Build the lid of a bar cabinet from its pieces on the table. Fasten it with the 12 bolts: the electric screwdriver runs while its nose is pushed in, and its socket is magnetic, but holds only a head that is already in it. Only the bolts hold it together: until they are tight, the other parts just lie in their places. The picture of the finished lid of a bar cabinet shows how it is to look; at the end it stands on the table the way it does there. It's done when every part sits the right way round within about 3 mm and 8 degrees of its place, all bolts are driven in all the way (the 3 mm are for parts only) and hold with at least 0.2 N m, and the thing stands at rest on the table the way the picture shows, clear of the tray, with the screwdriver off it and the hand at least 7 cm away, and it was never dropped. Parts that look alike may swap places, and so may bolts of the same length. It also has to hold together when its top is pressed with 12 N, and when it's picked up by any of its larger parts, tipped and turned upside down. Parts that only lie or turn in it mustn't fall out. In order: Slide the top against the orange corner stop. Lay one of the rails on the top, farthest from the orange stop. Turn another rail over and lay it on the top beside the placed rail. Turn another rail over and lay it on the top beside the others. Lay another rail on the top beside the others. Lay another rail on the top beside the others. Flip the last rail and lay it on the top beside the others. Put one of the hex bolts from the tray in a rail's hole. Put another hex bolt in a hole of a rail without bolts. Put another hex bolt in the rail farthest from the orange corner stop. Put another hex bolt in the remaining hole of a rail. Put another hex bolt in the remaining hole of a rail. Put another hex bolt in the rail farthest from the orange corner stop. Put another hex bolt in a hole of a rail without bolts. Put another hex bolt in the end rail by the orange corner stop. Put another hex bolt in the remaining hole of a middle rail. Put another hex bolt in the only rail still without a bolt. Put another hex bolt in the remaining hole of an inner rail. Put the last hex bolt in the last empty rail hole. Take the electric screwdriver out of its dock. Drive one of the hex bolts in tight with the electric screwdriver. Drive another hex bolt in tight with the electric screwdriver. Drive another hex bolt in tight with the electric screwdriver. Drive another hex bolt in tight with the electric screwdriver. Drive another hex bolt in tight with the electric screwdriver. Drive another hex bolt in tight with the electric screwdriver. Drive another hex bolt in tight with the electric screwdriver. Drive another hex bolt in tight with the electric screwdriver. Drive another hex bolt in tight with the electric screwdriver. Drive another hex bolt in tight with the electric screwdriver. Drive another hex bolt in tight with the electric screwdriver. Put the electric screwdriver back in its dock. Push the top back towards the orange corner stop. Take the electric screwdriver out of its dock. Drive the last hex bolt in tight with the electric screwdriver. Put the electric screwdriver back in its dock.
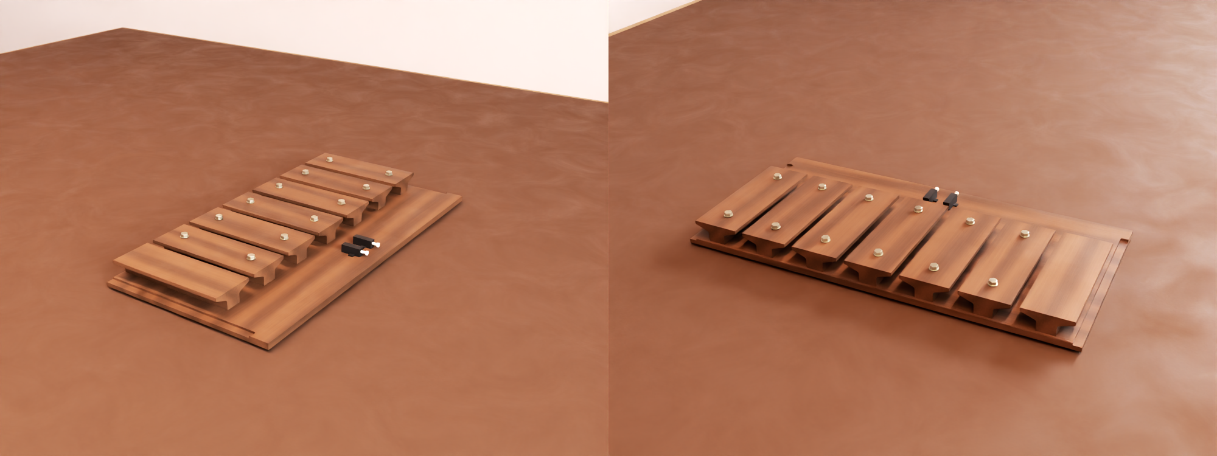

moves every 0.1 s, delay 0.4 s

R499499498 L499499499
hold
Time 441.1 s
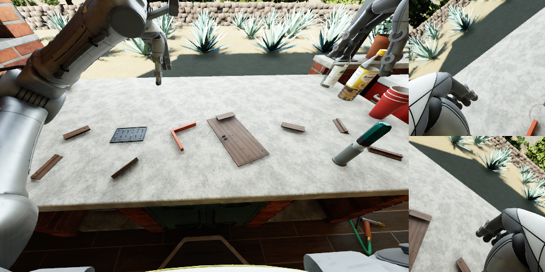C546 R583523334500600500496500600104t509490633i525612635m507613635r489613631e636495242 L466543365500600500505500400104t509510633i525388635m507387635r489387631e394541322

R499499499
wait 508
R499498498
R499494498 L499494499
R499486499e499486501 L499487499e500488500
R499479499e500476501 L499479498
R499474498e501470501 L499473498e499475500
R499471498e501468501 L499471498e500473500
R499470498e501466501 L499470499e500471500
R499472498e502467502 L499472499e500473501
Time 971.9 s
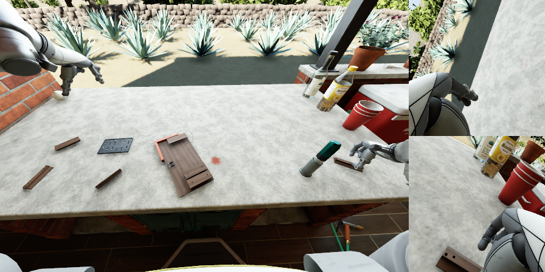C546 R663627338494600503549500587027t515521622i517580623m507547581r489544571e649523243 L391556368461591516462500407104t509510633i525388635m507387635r489456571e356504260

R500513498501499500500
R499510499
R499505498
hold
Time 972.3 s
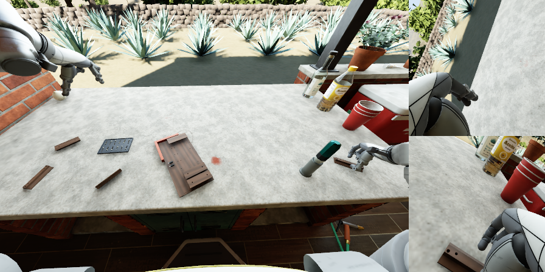C546 R663630338494600503548500588027t515521622i517580623m507547581r489544571e650524246 L391556368461591516462500407104t509510633i525388635m507387635r489456571e356504260

hold
Rt500501500i500499500
Rt501505500i501495500
hold
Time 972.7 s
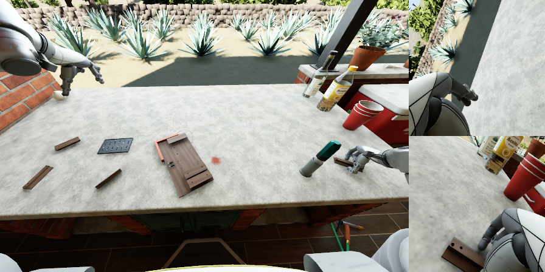C546 R663634337494600504548499588027t515521622i517580623m507547581r489544571e650525249 L391556368461591516462500407104t509510633i525388635m507387635r489456571e356504260

Rt501504500i501495500
Rt500504500i500496500
Rt501504500i500496500
Rt501504500i500501500
Rt500501500i500498500
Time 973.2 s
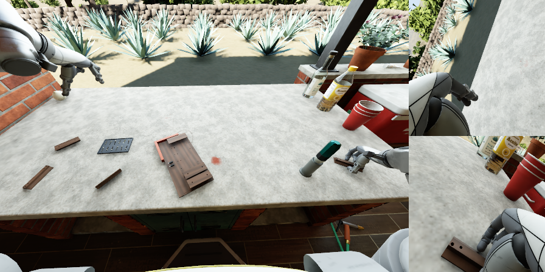C546 R663634337494600504548499588021t515525622i518576623m507547581r489544571e650525249 L391556368461591516462500407104t509510633i525388635m507387635r489456571e356504260

Rt500506498i501492497m500500497r500500498
Rt501512497i502486495r500500497
Rt501514496i502485494m500500496r500500497
Rt501515496m500500497r500500497
Rt501515496i503485494m500500497r500500497
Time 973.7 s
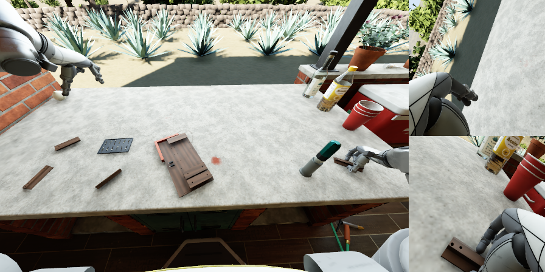C546 R663634337494600504548499588016t516528622i518574624m507547580r489544571e650525249 L391556368461591516462500407104t509510633i525388635m507387635r489456571e356504260

Rt501515496m500500497r500500497
Rt501515496m500500497r500501497
Rt501515496m500500497r500501497
Rt501515496m500500497r500501497
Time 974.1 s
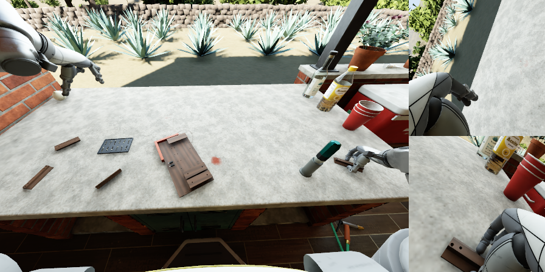C546 R663634337494600504548499588016t516528622i517574623m507547576r489544567e650525249 L391556368461591516462500407104t509510633i525388635m507387635r489456571e356504260

Rt501515496m500500497
Rt501515496m500500497r500501498
Rt501515496m500501498
Rt501515496r500501499
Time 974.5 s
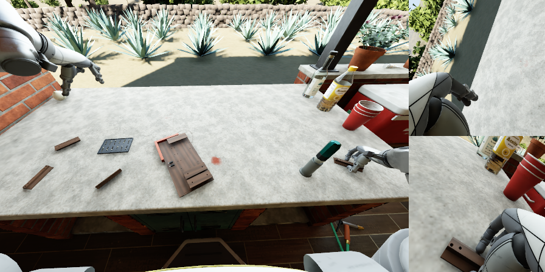C546 R663634337494600504548499588016t516528622i518574624m507547572r489545563e650525249 L391556368461591516462500407104t509510633i525388635m507387635r489456571e356504260

Rt501515496m500501499
Rt502515496
Rt502515496
Rt502515496
Rt502515496
Rt502515495
Rt502515495
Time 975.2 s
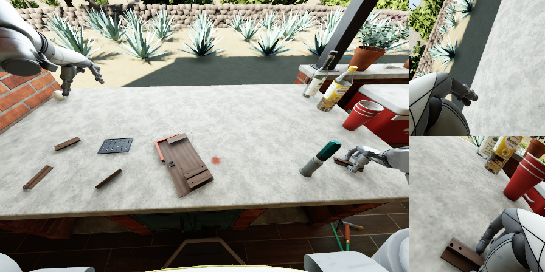C546 R663634337494600504548499588017t516528622i518574624m507549568r489546560e650525249 L391556368461591516462500407104t509510633i525388635m507387635r489456571e356504260

Rt502515496
Rt502515496
Rt502515496
Rt502515495
Rt502515495
Rt502515496
Rt502515496
Rt502515496
Rt502515495
Rt502515495
hold
Rt502515496
Rt502515496
Rt502515496
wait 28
Rt503515495
hold
Rt504515496
Rt504515496
Rt504515496
Rt504515496
Rt504515496
Rt504515495
Rt504515495
Rt504515496
Rt504515496i501485495
Rt504515496
Rt504515495
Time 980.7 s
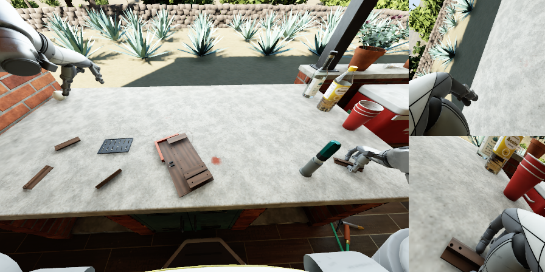C546 R663634337494600504548499588017t516528622i518574624m507549567r489546560e650525249 L391556368461591516462500407104t509510633i525388635m507387635r489456571e356504260

Rt504515495
Rt504515495
Rt504515495
Rt504515495
Rt504515495
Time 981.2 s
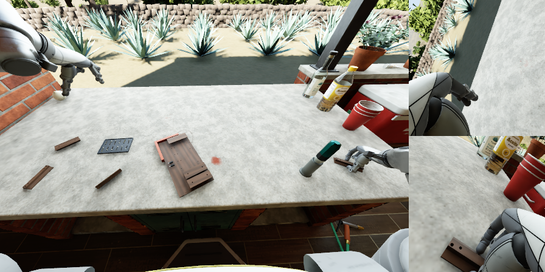C546 R663634337494600504548499588017t516528622i517574624m507549567r489546560e650525249 L391556368461591516462500407104t509510633i525388635m507387635r489456571e356504260

Rt504515496
Rt504515496
Rt504515496
Rt504515495
Rt504515495
Rt504515495
Rt504515495
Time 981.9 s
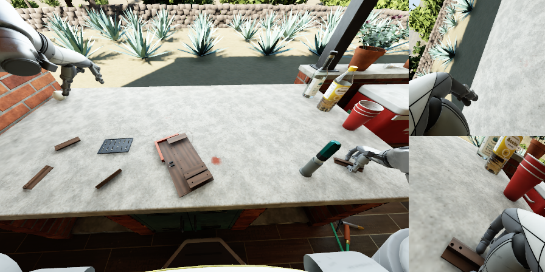C546 R663634337494600504548499588017t516528622i517574624m507549567r489546560e650525249 L391556368461591516462500407104t509510633i525388635m507387635r489456571e356504260

Rt504515496
Rt504515496
Rt504515496
Rt504515495
Rt504515495
Rt504515495
Rt504515495
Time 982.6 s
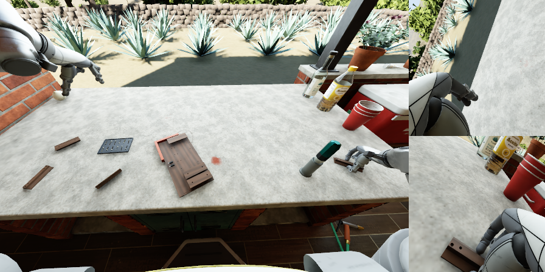C546 R663634337494600504548499588017t516528622i517574624m507549567r489546560e650525249 L391556368461591516462500407104t509510633i525388635m507387635r489456571e356504260

Rt504515496
Rt504515496
Rt504515496
Rt504515495
Rt504515495
Rt504515495
Rt504515496
Rt504515496
Rt504515496
Rt504515495
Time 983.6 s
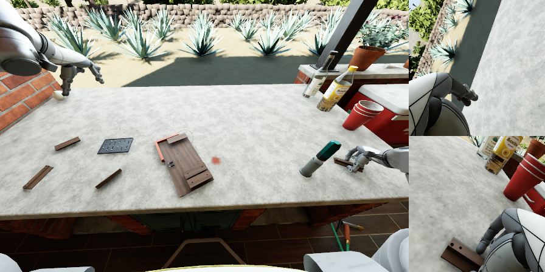C546 R663634337494600504548499588017t516528622i517574624m507549567r489546560e650525249 L391556368461591516462500407104t509510633i525388635m507387635r489456571e356504260

Rt504515495
Rt504515495
hold
Ri503485494
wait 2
Rt504515496
Rt504515496
Rt504515496
hold
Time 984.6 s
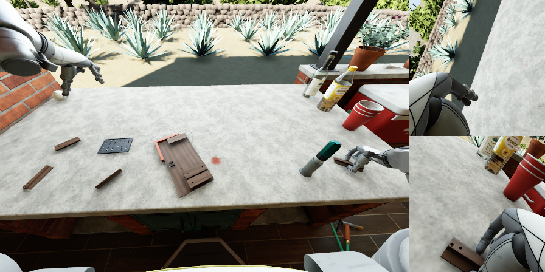C546 R663634337494600504548499588017t516528622i518574624m507549567r489546560e650525249 L391556368461591516462500407104t509510633i525388635m507387635r489456571e356504260

Rt504515495
Rt504515495
Rt504515495
Rt504515496
Rt504515496
Rt504515496
Rt504515495
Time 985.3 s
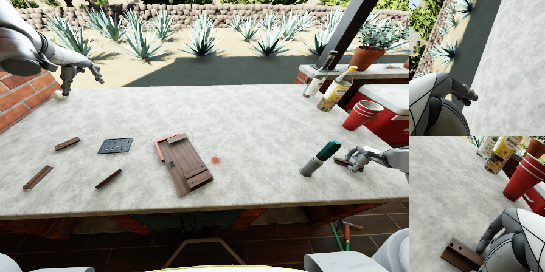C546 R663634337494600504548499588017t516528623i518574624m507549567r489546560e650525249 L391556368461591516462500407104t509510633i525388635m507387635r489456571e356504260

Rt504515495
Rt504515495
Rt504515496
Rt504515496
Rt504515495
Rt504515495
Rt504515495
Rt504515496
Rt504515496
Rt504515495
Rt504515495
Rt504515495
Rt504515496
Rt504515496
Rt504515495
Rt504515495
Rt505515495
Rt505515495
Rt505515496
Rt505515496
Rt505515495
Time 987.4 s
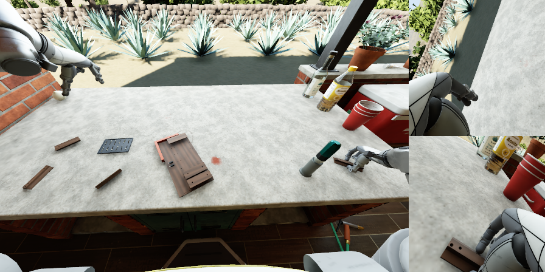C546 R663634337494600504548499588017t516528622i518574624m507549567r489546560e650525249 L391556368461591516462500407104t509510633i525388635m507387635r489456571e356504260

Rt505515495
Rt505515495
Rt505515496
Rt505515496
Rt505515495
Rt505515495
Rt505515495
Rt505515496
Rt505515496
Rt505515495
Rt505515495
Rt505515495
Rt505515496
Rt505515496
Rt505515495
Rt505515495
Rt505515495
Rt505515496
Rt505515496
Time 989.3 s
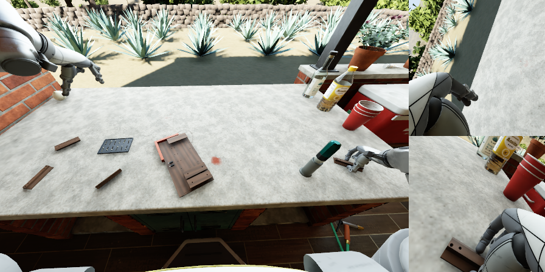C546 R663634337494600504548499588017t516528623i518574624m507549567r489546560e650525249 L391556368461591516462500407104t509510633i525388635m507387635r489456571e356504260

Rt505515495
Rt505515495
Rt505515495
Rt505515496
Rt505515496
Rt505515495
Rt505515495
Rt505515495
Rt505515496
Rt506515496
Rt506515495
Rt506515495
Rt506515495
Rt506515496
Rt506515496
Rt506515495
Rt506515495
Rt506515495
Rt506515496i501485494
Rt506515496
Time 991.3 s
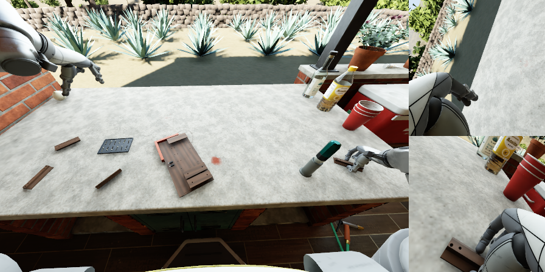C546 R663634337494600504548499588017t516528623i518574624m507549567r489546560e650525249 L391556368461591516462500407104t509510633i525388635m507387635r489456571e356504260

Rt506515496
Rt506515495
Rt506515495
Rt506515495
Rt506515495
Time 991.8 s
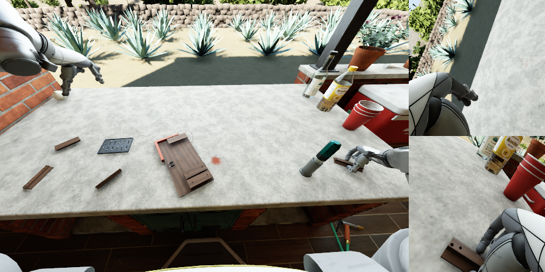C546 R663634337494600504548499588017t516528623i517574624m507549567r489546560e650525249 L391556368461591516462500407104t509510633i525388635m507387635r489456571e356504260

Rt506515496
Rt506515496
Rt506515496
Rt506515495
Rt506515495
Rt506515495
Rt506515496
Rt506515496
Rt506515496
Rt506515495
Rt506515495
Rt506515495
Rt506515496
Rt506515496
Rt506515496
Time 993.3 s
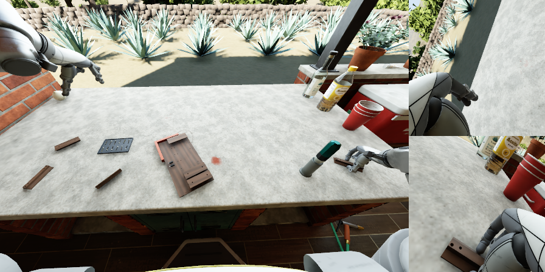C546 R663634337494600504548499588017t516528623i517574624m507549567r489546560e650525249 L391556368461591516462500407104t509510633i525388635m507387635r489456571e357504260

Rt506515495
Rt506515495
Rt505515495
Rt505515496
Rt505515496
Rt505515496
Rt505515495
Rt505515495
Rt505515495
Rt505515496
Rt505515496
Rt505515496
Rt505515495
Rt505515495
Rt505515495
Rt505515496
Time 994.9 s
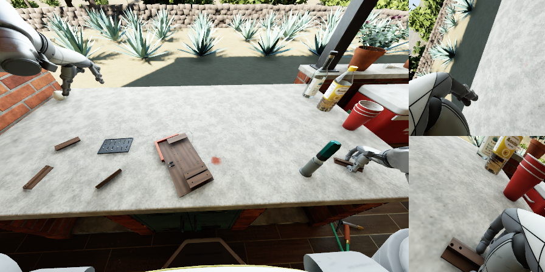C546 R663634337494600504548499588017t516528623i517574624m507549567r489546560e650525249 L391556368461591516462500407104t509510633i525388635m507387635r489456571e357504260

Rt505515496
Rt505515496
Rt505515495
Rt505515495
Rt505515495
Rt505515496
Rt505515496
Rt505515496
Rt505515495
Rt505515495
Rt505515496
Rt505515496
Rt505515496
Rt505515495
Rt505515495
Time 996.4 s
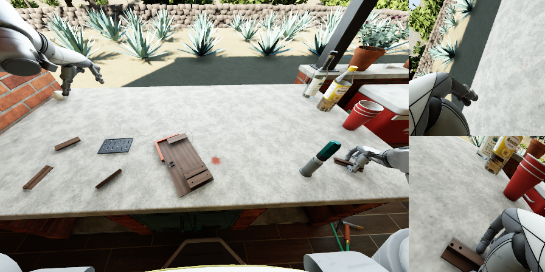C546 R663634337494600504548499588017t516528623i517574624m507549567r489546560e650525249 L391556368461591516462500407104t509510633i525388635m507387635r489456571e356504260

Rt505515496
Rt505515496
Rt505515496
Rt505515495
Rt505515495
Rt505515496
Rt505515496
Rt505515496
Rt505515495
Rt505515495
Rt505515495
Rt505515496
Rt505515496
Rt505515496
Rt505515495
Rt505515495
Rt505515495
Rt505515496
Rt505515496
Rt505515496
Rt505515495
Rt505515495
Rt505515495
Rt505515496
Rt505515496
Rt505515496
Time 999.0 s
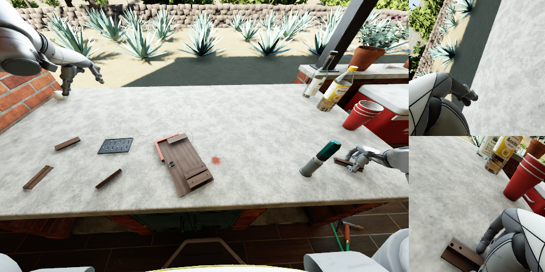C546 R663634337494600504548499588017t516528623i517574624m507549567r489546560e650525249 L391556368461591516462500407104t509510633i525388635m507387635r489456571e356504260

Rt505515495
Rt505515495
Rt505515495
Rt505515496
Rt505515496
Rt505515496
Rt505515495
Rt505515495
Rt505515495
Rt505515496
Rt504515496
Rt504515496
Rt504515495
Rt504515495
Rt504515495
Rt504515496
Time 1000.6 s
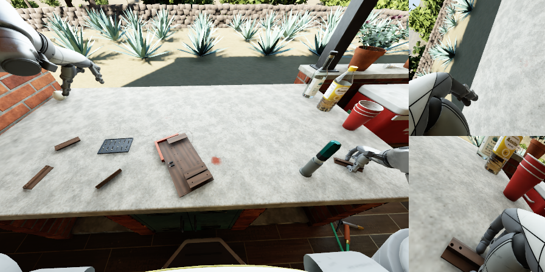C546 R663634337494600504548499588017t516528623i517574624m507549567r489546560e650525249 L391556368461591516462500407104t509510633i525388635m507387635r489456571e356504260

Rt504515496
Rt504515496
Rt504515495
Rt504515495
Rt504515495
Rt504515496
Rt504515496
Rt504515496
Rt504515495
Rt504515495
Rt504515495
Rt504515496
Rt504515496
Rt504515496
Rt504515495
Rt504515495
Rt504515495
Rt504515496
Rt504515496
Rt504515495
Rt504515495
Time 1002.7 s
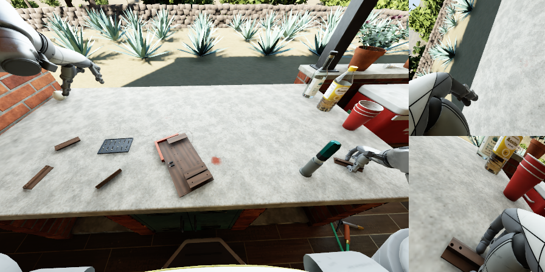C546 R663634337494600504548499588017t516528623i517574624m507549567r489546560e650525249 L391556368461591516462500407104t509510633i525388635m507387635r489456571e356504260

Rt504515495
Rt504515496
Rt504515496
Rt504515495
Rt504515495
Rt504515495
Rt504515496
Rt504515496
Rt504515495
Rt504515495
Rt504515495
Rt504515496
Rt504515496
Rt504515495
Rt504515495
Rt504515495
Rt504515496
Rt504515496
Rt504515495
Rt504515495
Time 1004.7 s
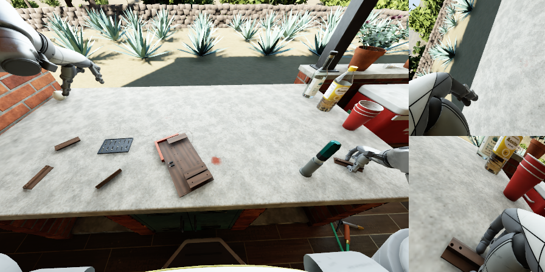C546 R663634337494600504548499588017t516528623i517574624m507549567r489546560e650525249 L391556368461591516462500407104t509510633i525388635m507387635r489456571e356504260

Rt504515495
hold
hold
hold
hold
hold
hold
hold
hold
hold
hold
hold
hold
hold
hold
hold
hold
hold
hold
hold
hold
hold
hold
hold
hold
hold
hold
hold
hold
hold
hold
Ri503484493
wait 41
R499498500
R499493501
R499486501500499500500
R496478501500497500500
R491475501500493500500
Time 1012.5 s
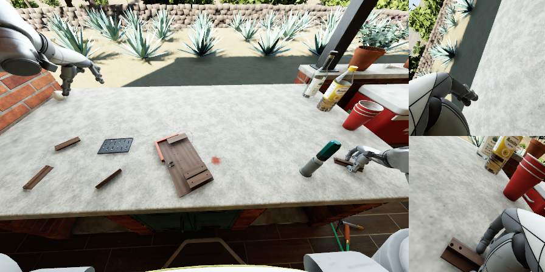C546 R663634337494600504548499588017t516528623i517574624m507549567r489546560e650525249 L391556368461591516462500407104t509510633i525388635m507387635r489456571e356504260

R485477503500487499500
R481482505500484499500
R478487507500482499500
R478489507500481499500
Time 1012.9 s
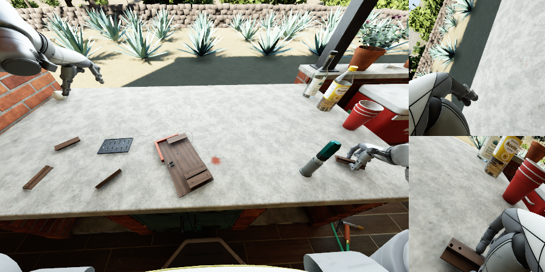C546 R662629338494600504546500589017t516528623i518574624m507549567r489546560e649524245 L391556368461591516462500407104t509510633i525388635m507387635r489456571e356504260

R479490506500481499500
R479490505500481499500
R479490505500481499500
R478489506500481500500
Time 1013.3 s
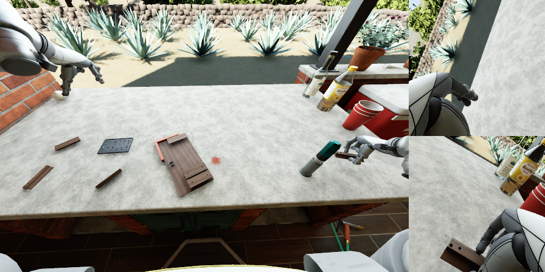C546 R655621340494600502525499597017t516528623i518574624m507549567r489546560e649522242 L391556368461591516462500407104t509510633i525388635m507387635r489456571e356504260

R478489507500481499500
R478489507500481499500
R477489507499481499500
R477489507499481499500
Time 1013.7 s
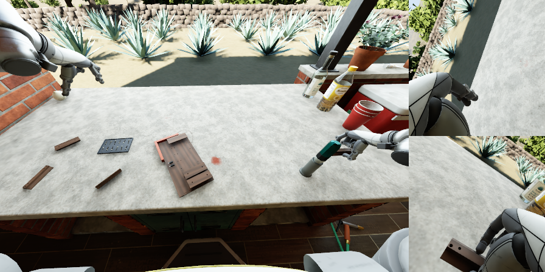C546 R646617343495600501496499600017t516528623i518574624m507549567r489546560e649521243 L391556368461591516462500407104t509510633i525388635m507387635r489456571e356504260

R478489507500481499500
R478489506500481498500
R478489505500481498500
R478490505499481498500
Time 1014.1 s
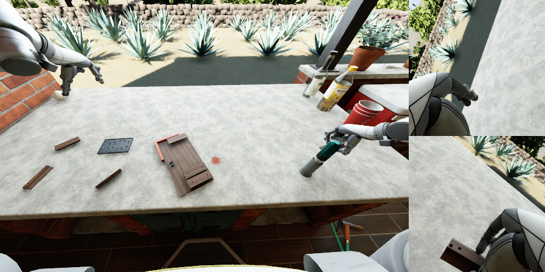C546 R636613346496600500468499595017t516528623i518574624m507549567r489546560e649521247 L391556368461591516462500407104t509510633i525388635m507387635r489456571e356504260

R478490506500482498500
R478491506500482497500
R478490506500481497500
R478489506500481497500
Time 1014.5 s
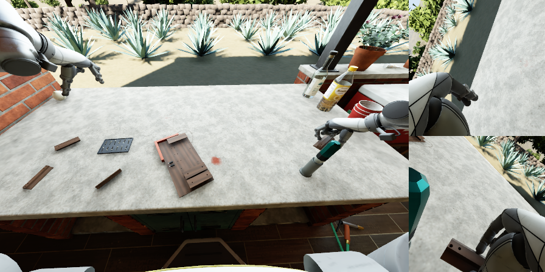C546 R628609349499600499445500584017t516528623i518574624m507549567r489546560e648521252 L391556368461591516462500407104t509510633i525388635m507387635r489456571e356504260

R479489505500482497500
R479490505500482496500
R479491505500482496500
R478491505501482496500
